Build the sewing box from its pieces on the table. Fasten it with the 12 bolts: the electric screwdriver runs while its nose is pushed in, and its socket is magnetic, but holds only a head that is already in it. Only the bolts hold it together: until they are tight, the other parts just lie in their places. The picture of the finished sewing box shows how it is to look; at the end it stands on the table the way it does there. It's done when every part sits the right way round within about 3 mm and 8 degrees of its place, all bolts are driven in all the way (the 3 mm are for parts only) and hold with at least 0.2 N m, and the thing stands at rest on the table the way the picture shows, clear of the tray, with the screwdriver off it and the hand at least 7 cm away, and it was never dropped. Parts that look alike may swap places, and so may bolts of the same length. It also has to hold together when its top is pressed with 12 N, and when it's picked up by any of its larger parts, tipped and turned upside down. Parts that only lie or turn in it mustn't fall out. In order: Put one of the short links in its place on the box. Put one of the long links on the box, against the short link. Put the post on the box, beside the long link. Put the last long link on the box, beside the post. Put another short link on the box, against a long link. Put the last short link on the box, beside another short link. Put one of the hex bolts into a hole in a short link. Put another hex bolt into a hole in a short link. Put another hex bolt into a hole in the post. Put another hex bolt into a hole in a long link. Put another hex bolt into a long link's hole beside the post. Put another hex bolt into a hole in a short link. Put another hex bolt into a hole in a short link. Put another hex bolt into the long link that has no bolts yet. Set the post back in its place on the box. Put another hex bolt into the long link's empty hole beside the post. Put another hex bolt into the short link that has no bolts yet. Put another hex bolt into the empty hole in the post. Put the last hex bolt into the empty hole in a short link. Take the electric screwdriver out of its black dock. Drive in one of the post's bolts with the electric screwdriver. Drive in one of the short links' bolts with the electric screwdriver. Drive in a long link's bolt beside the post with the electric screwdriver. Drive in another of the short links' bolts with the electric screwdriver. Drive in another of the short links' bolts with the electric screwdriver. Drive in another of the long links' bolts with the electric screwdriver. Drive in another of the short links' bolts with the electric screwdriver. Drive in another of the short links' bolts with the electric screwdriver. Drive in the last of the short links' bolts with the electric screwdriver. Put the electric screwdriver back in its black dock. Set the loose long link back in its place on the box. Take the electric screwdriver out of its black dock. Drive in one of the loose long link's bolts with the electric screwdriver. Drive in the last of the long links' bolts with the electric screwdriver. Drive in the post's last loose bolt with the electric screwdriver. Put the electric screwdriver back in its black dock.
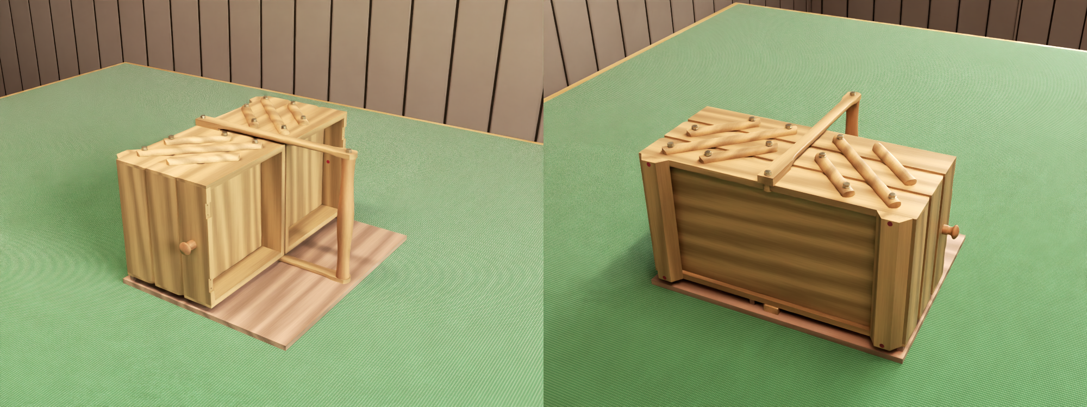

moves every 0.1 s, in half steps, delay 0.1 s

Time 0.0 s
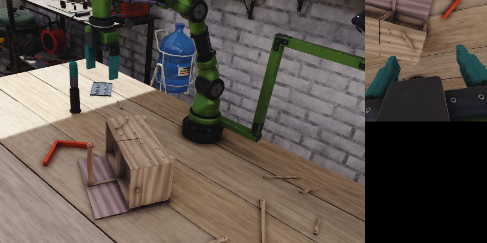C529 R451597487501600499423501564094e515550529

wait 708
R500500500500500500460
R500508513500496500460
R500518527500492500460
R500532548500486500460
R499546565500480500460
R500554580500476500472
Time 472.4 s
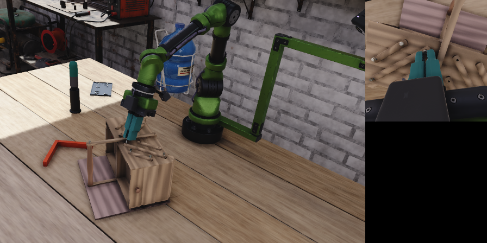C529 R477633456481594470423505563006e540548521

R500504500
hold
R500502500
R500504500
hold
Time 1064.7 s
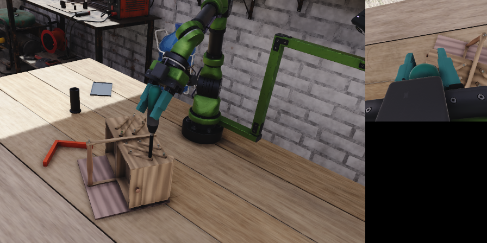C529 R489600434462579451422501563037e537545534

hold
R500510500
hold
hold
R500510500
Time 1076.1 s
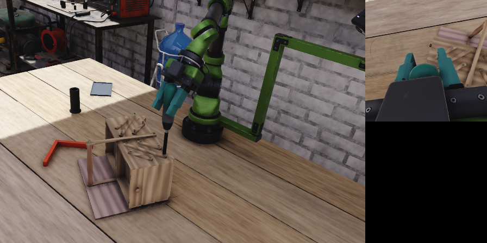C529 R499599439462579451422501563037e539544541

hold
hold
R500510500
R500512500
hold
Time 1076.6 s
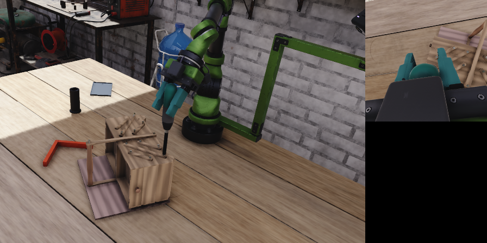C529 R499599439462579451422501563037e539544541

hold
hold
hold
hold
R500510500
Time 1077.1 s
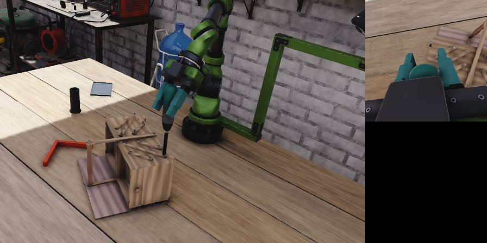C529 R499599439462579451422501563037e539544541

hold
hold
hold
R500510500
hold
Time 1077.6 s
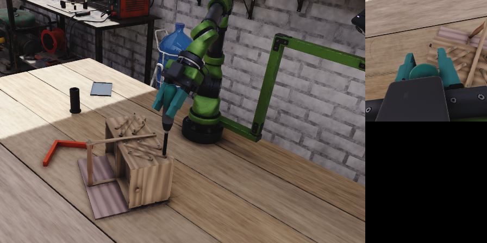C529 R499600439462579451422501563037e539544541

hold
hold
hold
hold
R500510500
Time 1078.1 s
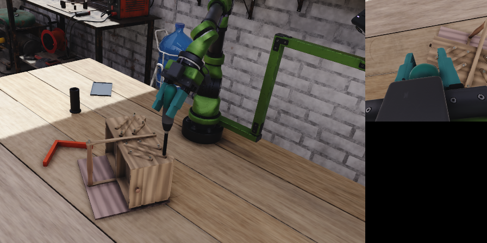C529 R499600439462579451422501563037e539544541

hold
R500510500
hold
hold
R500510500
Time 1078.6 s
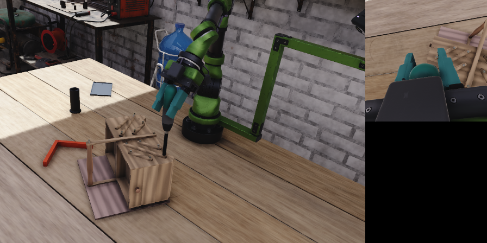C529 R499600439462579451422501563037e539544541

hold
hold
R500510500
hold
hold
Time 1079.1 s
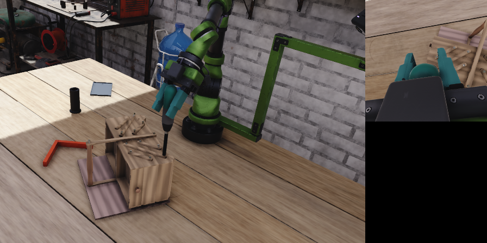C529 R499600439462579451422501563037e539544541

hold
hold
hold
hold
R500510500
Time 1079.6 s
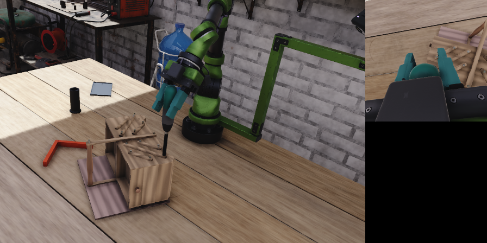C529 R499600439462579451422501563037e539544541

hold
hold
hold
R498510501
hold
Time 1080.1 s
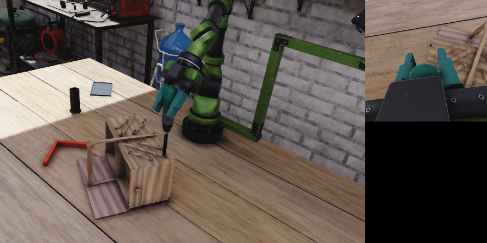C529 R499600439462579451422501562037e539544541

hold
hold
hold
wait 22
R500502500
R498494501
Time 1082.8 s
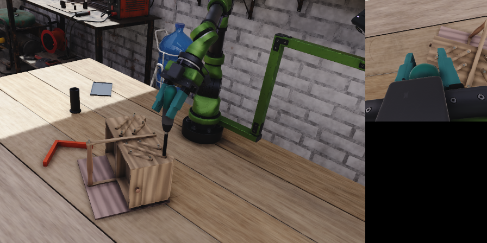C529 R499600439462579451422501563037e539544541

R498490501
R498492501
R500486500
R500482500
R498476507
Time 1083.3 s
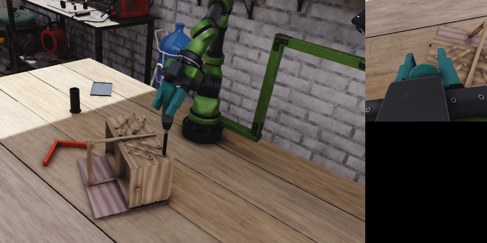C529 R498599439462579452422501563037e539544541

R495470516
R484480534
R477492547
R481502541
R489508524
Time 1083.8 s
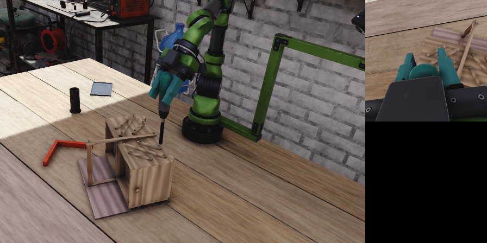C529 R495594446462579451422501563037e541544547

R497510509
hold
hold
R500498500
hold
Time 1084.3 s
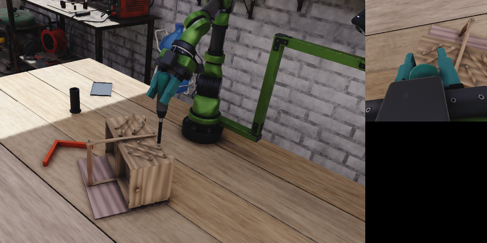C529 R494596448462579452422501563037e541544549

hold
hold
hold
hold
hold
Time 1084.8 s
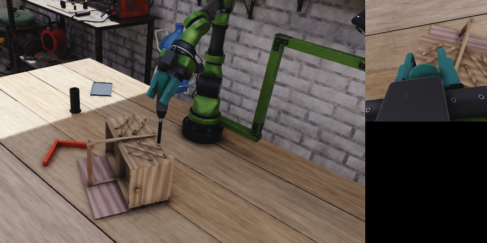C529 R494596448462579452422501563037e541544549

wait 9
R500500500
R502504499
hold
R500502500
R500502500
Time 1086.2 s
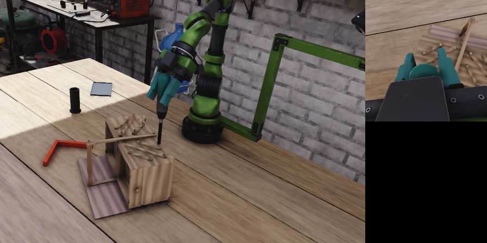C529 R494596448462579451422501563037e541544549

R500504500
hold
R501502502
hold
R500502500
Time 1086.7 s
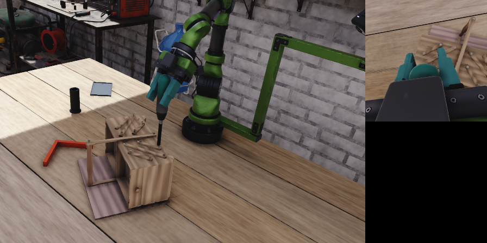C529 R494597448462579451422501563037e541544549

R500504500
R500506500
R500508500
R500508500
hold
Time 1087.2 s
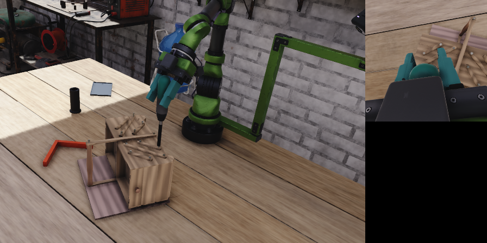C529 R494598448462579451422501563037e541544549

R501508502
hold
R500508500
R500510500
hold
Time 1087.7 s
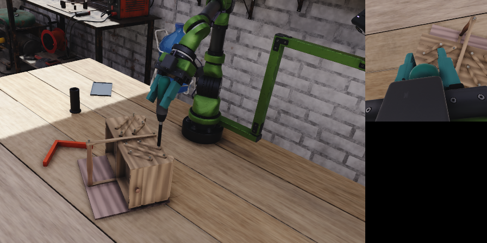C529 R494598448462579451422501563037e541544549

R501510502
R501510502
hold
R500510500
hold
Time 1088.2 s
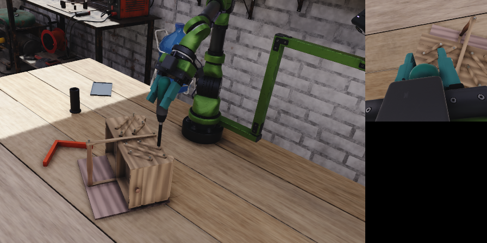C529 R494599448462578451422501563037e541544549

hold
hold
hold
hold
hold
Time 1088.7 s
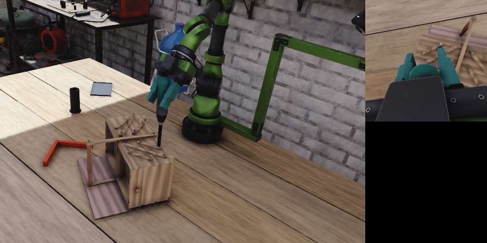C529 R494599448462578451422501563037e541544549

hold
R500510500
R500510500
R500510500
R500510500
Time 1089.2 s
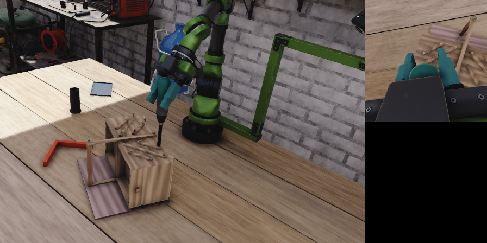C529 R494599448462579451422501563037e541544549

hold
R500510500
hold
hold
R500510500
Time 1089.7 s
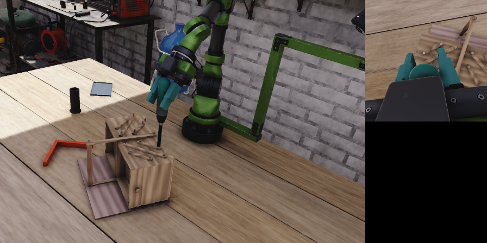C529 R494599448462578451422501563037e541544549

hold
hold
hold
hold
hold
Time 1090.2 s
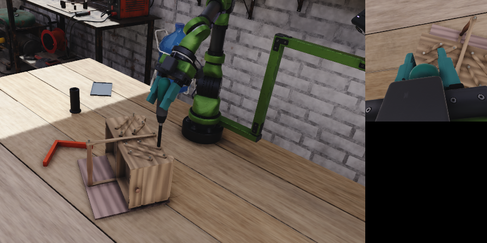C529 R494600448462579451422501563037e541544549

R500510500
hold
hold
R501510502
hold
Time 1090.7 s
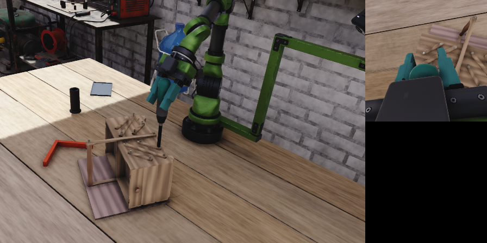C529 R494600448462579451422501563037e541544549

hold
R498510501
hold
hold
R500510500
